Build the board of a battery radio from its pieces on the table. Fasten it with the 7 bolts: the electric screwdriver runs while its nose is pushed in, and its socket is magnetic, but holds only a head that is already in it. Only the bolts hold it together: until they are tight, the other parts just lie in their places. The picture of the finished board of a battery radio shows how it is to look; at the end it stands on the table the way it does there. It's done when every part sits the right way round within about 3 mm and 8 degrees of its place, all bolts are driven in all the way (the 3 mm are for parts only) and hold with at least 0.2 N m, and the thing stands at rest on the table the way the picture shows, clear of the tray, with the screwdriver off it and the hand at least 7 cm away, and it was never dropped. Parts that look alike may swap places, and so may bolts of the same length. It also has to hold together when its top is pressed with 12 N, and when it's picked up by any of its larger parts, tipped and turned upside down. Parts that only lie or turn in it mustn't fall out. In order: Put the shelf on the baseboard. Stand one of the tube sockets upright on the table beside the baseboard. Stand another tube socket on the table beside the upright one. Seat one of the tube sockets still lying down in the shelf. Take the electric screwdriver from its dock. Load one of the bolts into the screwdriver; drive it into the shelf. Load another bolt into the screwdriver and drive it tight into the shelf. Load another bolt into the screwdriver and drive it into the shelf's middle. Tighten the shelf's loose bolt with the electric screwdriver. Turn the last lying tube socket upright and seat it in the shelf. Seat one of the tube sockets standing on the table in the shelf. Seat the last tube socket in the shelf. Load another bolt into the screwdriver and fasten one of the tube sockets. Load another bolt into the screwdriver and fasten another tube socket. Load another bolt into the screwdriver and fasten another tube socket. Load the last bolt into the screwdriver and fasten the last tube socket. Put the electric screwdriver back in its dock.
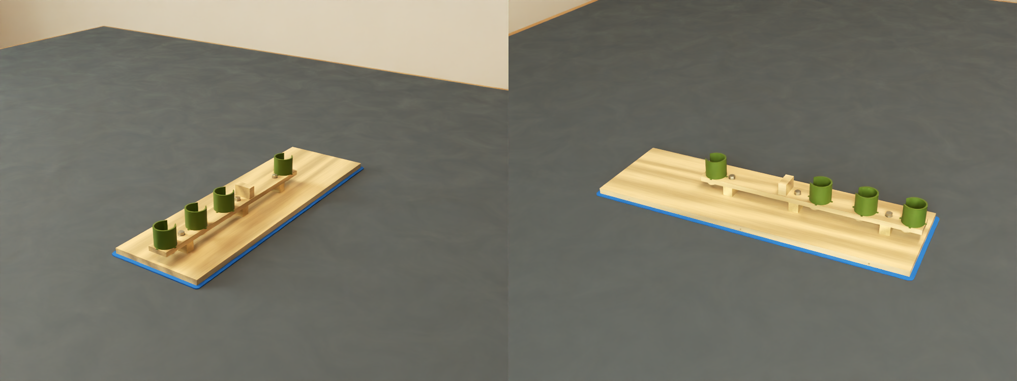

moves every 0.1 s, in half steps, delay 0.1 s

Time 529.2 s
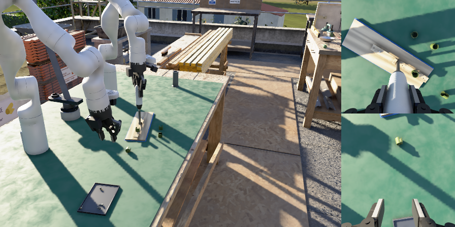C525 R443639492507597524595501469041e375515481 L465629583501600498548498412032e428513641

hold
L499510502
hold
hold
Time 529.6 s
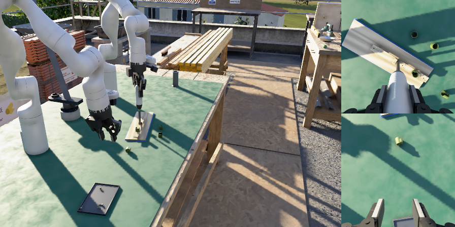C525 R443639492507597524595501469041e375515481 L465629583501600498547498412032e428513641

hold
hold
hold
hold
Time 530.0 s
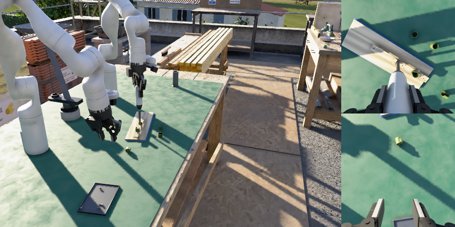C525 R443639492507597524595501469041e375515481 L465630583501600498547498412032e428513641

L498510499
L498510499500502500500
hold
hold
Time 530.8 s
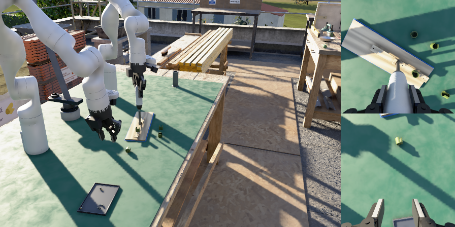C525 R443639492507597524595501469041e375515481 L465629582501600499546498411032e428513641

hold
hold
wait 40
L500502500500498500500
L500502500500494500500
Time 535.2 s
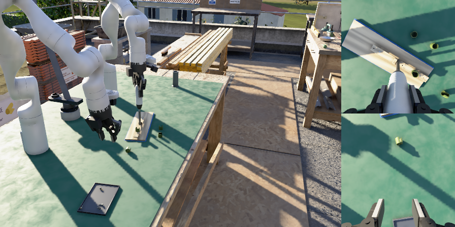C525 R443639492507597524595501469041e375515481 L465629582501600499547498412032e428513641

L498502499500492500500
hold
L498502499500498500500
hold
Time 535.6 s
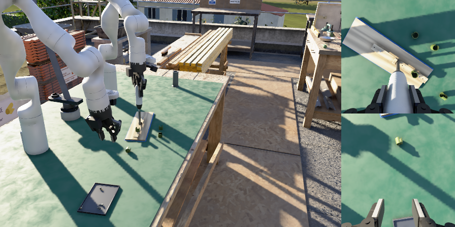C525 R443639492507597524595501469041e375515481 L464629582501600499550499414032e428513641

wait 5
L499500502
hold
L499498502
L500496500
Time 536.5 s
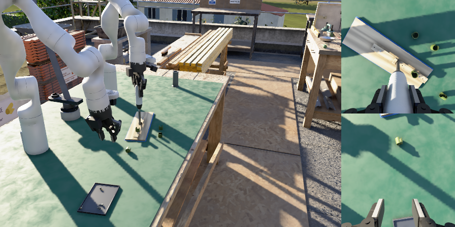C525 R443639492507597524595501469041e375515481 L464629583501600498550498414032e428513641

L500494500
L501490498
L501488498
L501488498
hold
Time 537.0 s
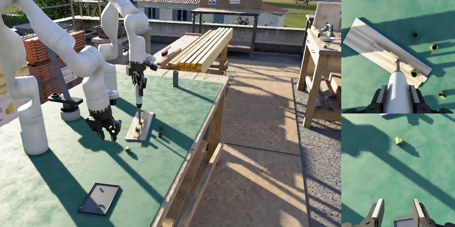C525 R443639492507597524595501469041e375515481 L464627582501600499550499414032e428513642

hold
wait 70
L500496500
L499490502
L501482498
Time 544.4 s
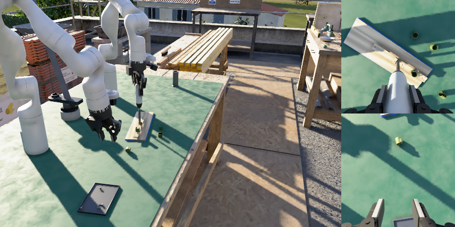C525 R443639492507597524595501469041e375515481 L464627583501600499550499414032e428513642

L500474487
L499472472
L496476450
L494484435
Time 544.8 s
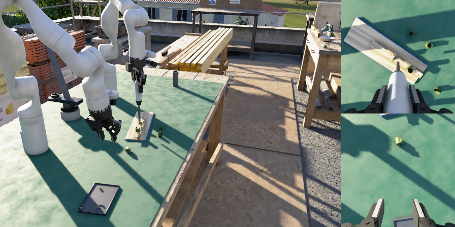C525 R443639492507597524595501469041e375515481 L464622577501600498550498414032e427514640

L493496426
L494508430
L496518448
L498516468499500497500
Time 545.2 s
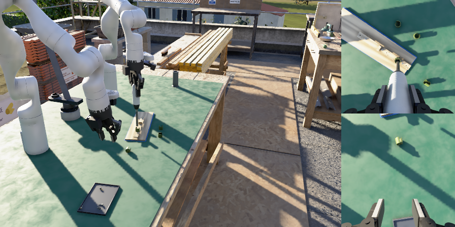C525 R443639492507597524595501469041e375515481 L463623563501600499550499414032e429521629

L499514485
L497510495498500499500
hold
hold
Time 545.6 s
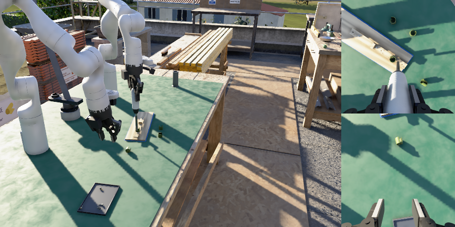C525 R443639492507597524595501469041e375515481 L463626561501600499550498414032e429522627

L500496500
hold
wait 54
L499500497
L499504497
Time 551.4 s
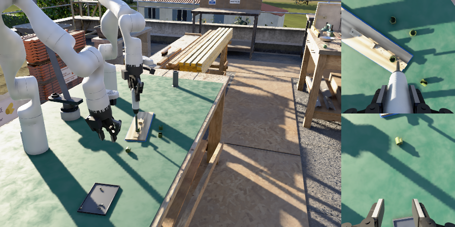C525 R443639492507597524595501469041e375515481 L463626561501600498550498414032e429522627

L499506497
L500504500
L500504500
L500506500
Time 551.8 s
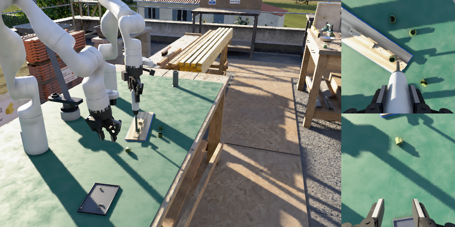C525 R443639492507597524595501469041e375515481 L463627561501600498550498414032e429522627

L500508500
L500504500
hold
hold
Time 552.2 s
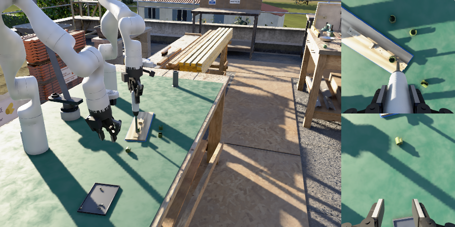C525 R443639492507597524595501469041e375515481 L463628561501600498550498414032e429522626

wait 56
L501500503
L503500503
L503500503
hold
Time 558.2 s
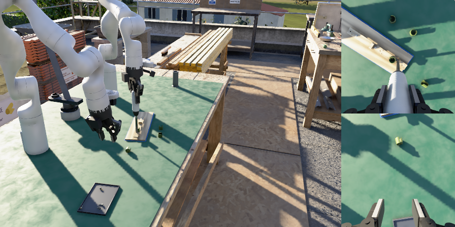C525 R443639492507597524595501469041e375515481 L463628561501600498550498414032e429522627

hold
hold
L499498497
hold
hold
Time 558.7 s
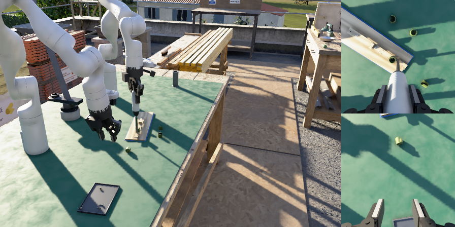C525 R443639492507597524595501469041e375515481 L463628561501600499550498414032e429522626

hold
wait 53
L500500500
L500504500
L500508500
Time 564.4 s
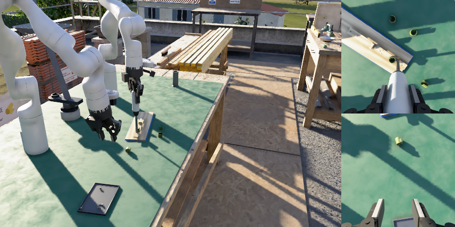C525 R443639492507597524595501469041e375515481 L463628561501600499550498414032e429522626

L500512500
hold
L500510500
L500510500
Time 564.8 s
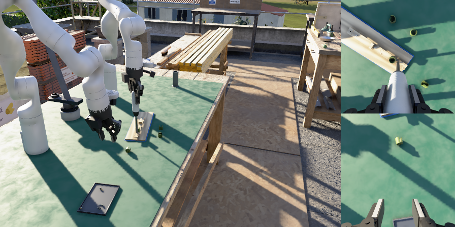C525 R443639492507597524595501469041e375515481 L463629561501600499550498414032e429523626

L500510500
hold
L499510502498502499500
hold
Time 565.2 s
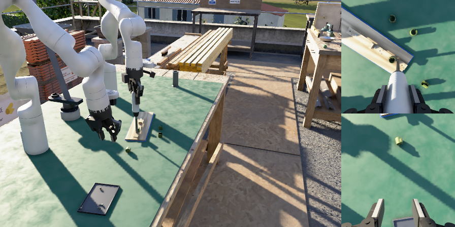C525 R443639492507597524595501469041e375515481 L463629561501600499550498414032e429523626

L500510500
hold
hold
L500510500
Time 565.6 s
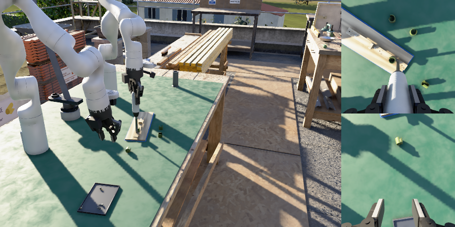C525 R443639492507597524595501469041e375515481 L463629561501600498550498413032e430523626

hold
hold
L500512500
L500512500499502497500
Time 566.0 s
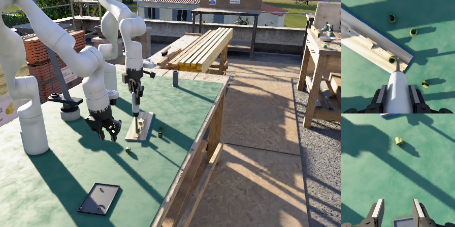C525 R443639492507597524595501469041e375515481 L463629561501600498550498413032e430523626

hold
hold
hold
hold
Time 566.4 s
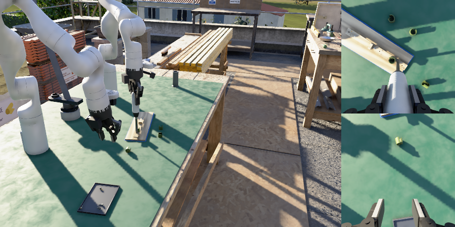C525 R443639492507597524595501469041e375515481 L463630561501600499549498413032e429523626

L500510500
L500498500500502500500
hold
hold
